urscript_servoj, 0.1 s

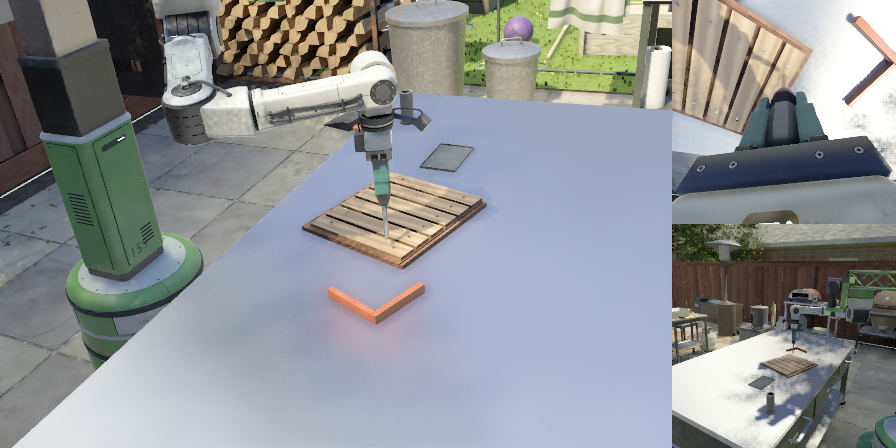R joints 60 82 -88 95 -98 93 12, 802 -91 925, 1 0 -100, 39 -92 0, 31. Torso joints 384. Base. Camera 1344 -1214 1559, -44 75 -50, 89 45 -10
servoj([1.0505, 1.4363, -1.5313, 1.6606, -1.7026, 1.6172, 0.2026])
rq_move(172)
set_torso([0.384])
set_base([0.000, 0.000, 0.0000])

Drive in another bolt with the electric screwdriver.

servoj([1.1177, 1.4249, -1.5408, 1.8291, -1.7036, 1.6320, 0.3026])
rq_move(255)
set_base([0.000, 0.000, 0.0001])
